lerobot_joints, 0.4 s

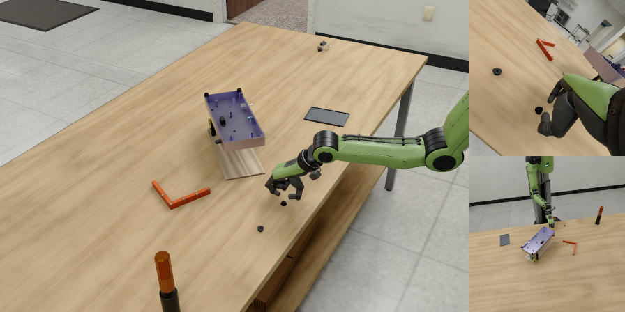R joints 12 12 82 -58 19, 553 -271 17, 0 0 -100, 95 -30 0, 13, tips 17 27 106, 17 66 108, 7 44 74, -10 40 66. Torso joints 761. Base. Camera 540 811 937, 11 -81 -58, -99 -11 -4
{"j1.pos": 11.5, "j2.pos": 11.7, "j3.pos": 81.7, "j4.pos": -58.1, "j5.pos": 18.7, "grip.pos": 13, "thumb_x.pos": 17.5, "thumb_y.pos": 26.9, "thumb_z.pos": 106.2, "index_x.pos": 17.3, "index_y.pos": 66.0, "index_z.pos": 107.9, "middle_x.pos": 6.7, "middle_y.pos": 43.5, "middle_z.pos": 73.5, "ring_x.pos": -9.9, "ring_y.pos": 40.0, "ring_z.pos": 65.9, "t1.pos": 761.4, "forward.pos": 0.0, "left.pos": 0.0, "turn_left.pos": 0.0}

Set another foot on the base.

{"j1.pos": 11.9, "j2.pos": 10.8, "j3.pos": 79.7, "j4.pos": -56.2, "j5.pos": 17.7, "grip.pos": 13, "thumb_x.pos": 17.4, "thumb_y.pos": 26.9, "thumb_z.pos": 106.2, "index_x.pos": 17.3, "index_y.pos": 66.0, "index_z.pos": 107.9, "middle_x.pos": 6.6, "middle_y.pos": 43.6, "middle_z.pos": 73.7, "ring_x.pos": -9.9, "ring_y.pos": 40.0, "ring_z.pos": 66.0, "t1.pos": 761.4, "forward.pos": 0.0, "left.pos": 0.0, "turn_left.pos": 0.0}
